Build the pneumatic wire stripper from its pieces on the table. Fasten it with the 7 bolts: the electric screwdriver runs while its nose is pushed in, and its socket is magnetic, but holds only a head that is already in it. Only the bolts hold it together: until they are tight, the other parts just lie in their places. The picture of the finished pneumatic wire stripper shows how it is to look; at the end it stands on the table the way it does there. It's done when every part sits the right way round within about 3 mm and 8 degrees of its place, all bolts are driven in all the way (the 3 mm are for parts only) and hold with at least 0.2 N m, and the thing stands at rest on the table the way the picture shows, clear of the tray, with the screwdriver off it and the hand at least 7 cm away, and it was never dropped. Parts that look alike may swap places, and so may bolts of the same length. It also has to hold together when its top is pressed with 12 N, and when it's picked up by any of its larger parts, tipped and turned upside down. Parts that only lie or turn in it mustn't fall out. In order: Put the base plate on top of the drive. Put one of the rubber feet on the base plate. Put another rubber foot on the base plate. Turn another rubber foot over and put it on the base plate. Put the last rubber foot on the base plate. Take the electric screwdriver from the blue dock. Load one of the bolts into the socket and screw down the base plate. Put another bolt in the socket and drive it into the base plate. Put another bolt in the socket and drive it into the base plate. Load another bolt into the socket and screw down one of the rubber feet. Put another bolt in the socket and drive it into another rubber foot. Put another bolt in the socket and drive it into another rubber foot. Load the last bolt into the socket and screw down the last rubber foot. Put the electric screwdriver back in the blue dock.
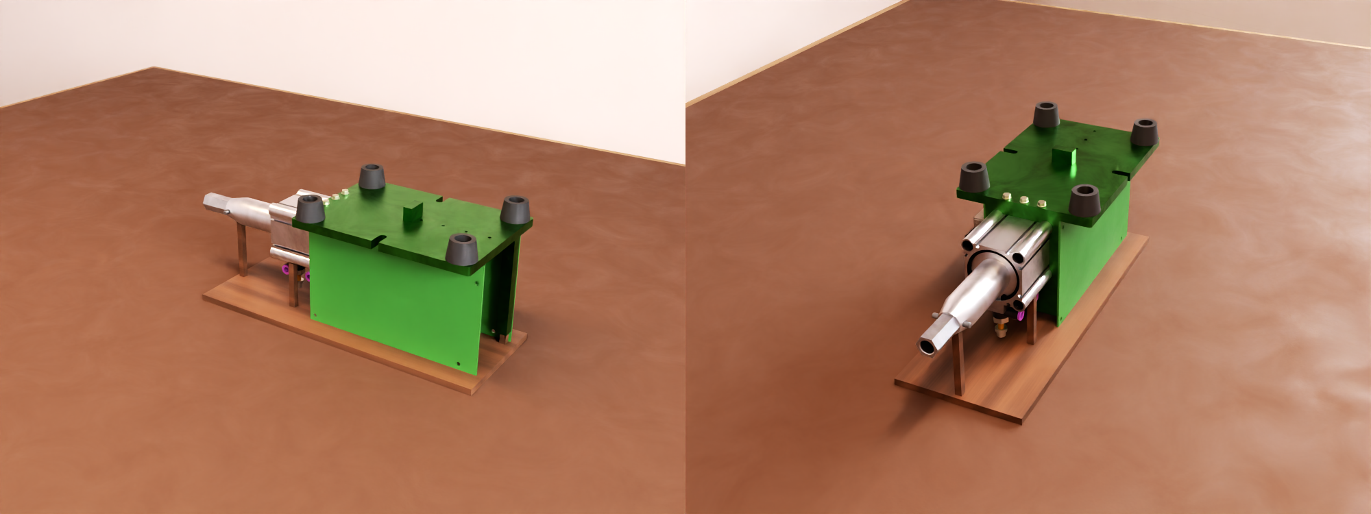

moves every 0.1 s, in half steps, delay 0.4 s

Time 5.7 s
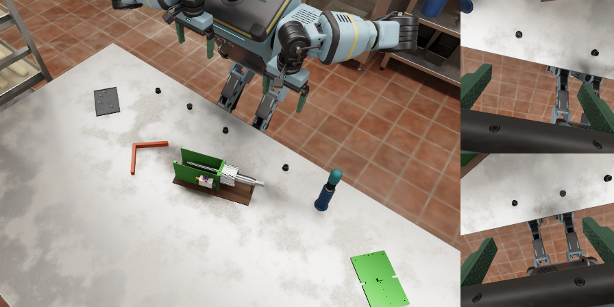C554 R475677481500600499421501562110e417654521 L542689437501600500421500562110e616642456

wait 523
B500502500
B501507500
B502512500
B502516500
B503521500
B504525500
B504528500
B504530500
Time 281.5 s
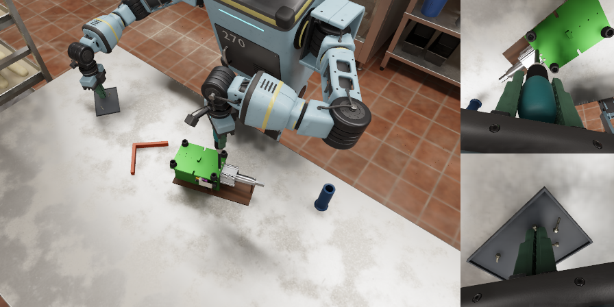C554 R371765515512599497524500597002e411697577 L495700407500600500464500593034e569653385

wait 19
R503498499 L500500500
R501486498 L500504500
R502470496497496503500 L500510500
R504458491492488508500 L503514499
R512456483488484512500 L503514499
R522462475487482514500 L501512498
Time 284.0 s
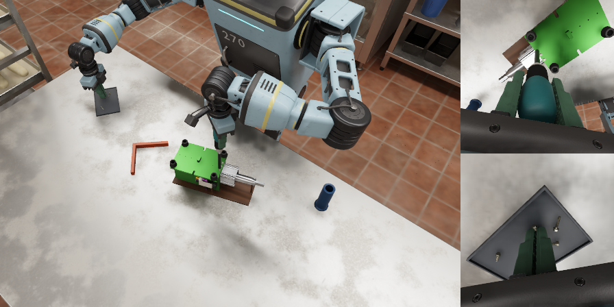C554 R371764515512599496524501597002e411697577 L495700407500600500464500593034e569653385

R529472469487480514500 L500514500
R531482463487482514500 L500512500
R532488461486482513500
R532490461486482513500
R532490461487482514500 L500510500
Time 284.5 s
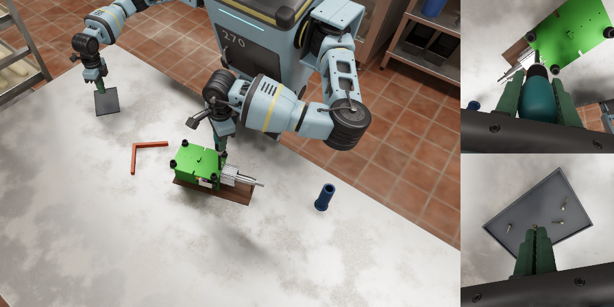C554 R375754509501599488508512599002e411691584 L495703407499600500464500593034e569654385

R534490462487480514500
R536490461486480513500
R535490458486482513500
R533490458487482514500
R531490457487482514500
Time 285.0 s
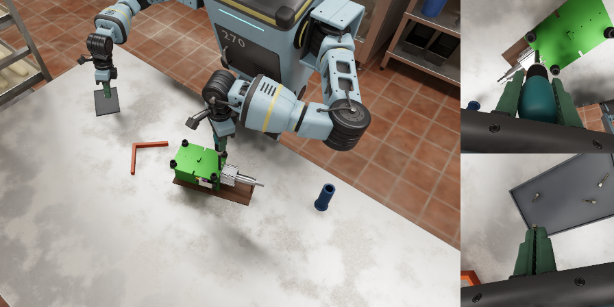C554 R384751499491596475488524596002e412692586 L495703407500600500464500593034e569654385

R529488458487482516500
R530486461485480515500 L500510500
R531488463486480513500
R532488461487482514500
R535488458487482514500e505516489
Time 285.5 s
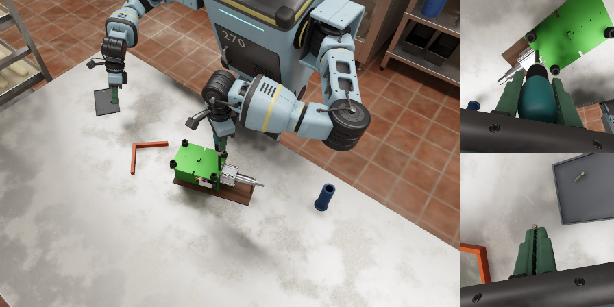C554 R393748487483590460467533589002e414696585 L495703407500600500464500593034e569654385

R534488460487482514500 L502508501
R534488462486482513500
R535488465486482513500
R535488465487482514500
R534488460487480514500 L500510500
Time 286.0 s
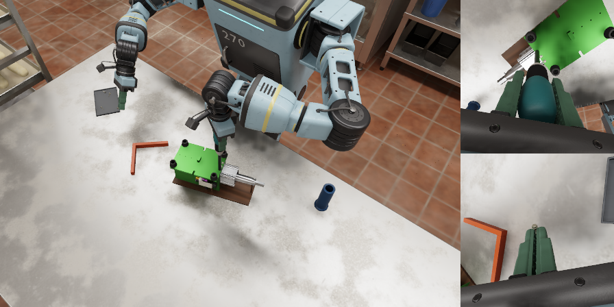C554 R403744477480582446447537576002e416700583 L495703407500600500464500593034e569654385

R535488458487480514500
R534490460487482514500
R535490463486482513500 L498510499
R535488463485482515500 L497510501
R534490462487482516500
